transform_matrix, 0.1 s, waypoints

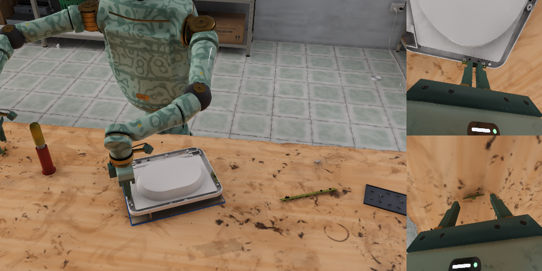R 559 -395 41, 0 0 -100, 83 56 0, 70. L 622 200 78, 0 0 -100, 76 65 0, 9. Base. Camera 1327 737 937, -74 -30 -60, -37 93 0
right matrix: -0.564 0.826 -0.002 0.559 0.826 0.564 -0.001 -0.395 0.000 -0.003 -1.000 0.041; gripper: 0.070
left matrix: -0.645 0.764 0.001 0.622 0.764 0.645 -0.001 0.200 -0.001 0.000 -1.000 0.078; gripper: 0.009
base: 0.000 0.000 0.000

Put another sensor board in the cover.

right matrix: -0.565 0.825 0.002 0.559 0.825 0.565 -0.005 -0.395 -0.005 -0.001 -1.000 0.040
left matrix: -0.651 0.759 -0.002 0.622 0.759 0.651 -0.001 0.200 0.000 -0.003 -1.000 0.068; gripper: 0.007
